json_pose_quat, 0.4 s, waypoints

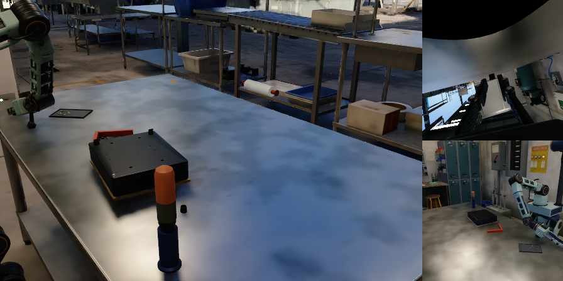R 364 434 26, -17 93 -34, -98 -19 0, 30. Base. Camera 83 -1298 532, 55 74 -38, 80 -59 -1
{"arm": {"position": [0.364, 0.434, 0.026], "rotation": [0.368, -0.630, 0.521, 0.442], "gripper": 0.030}, "base": [0.000, 0.000, 0.000]}

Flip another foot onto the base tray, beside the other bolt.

{"arm": {"position": [0.363, 0.438, 0.022], "rotation": [0.368, -0.630, 0.522, 0.442]}}
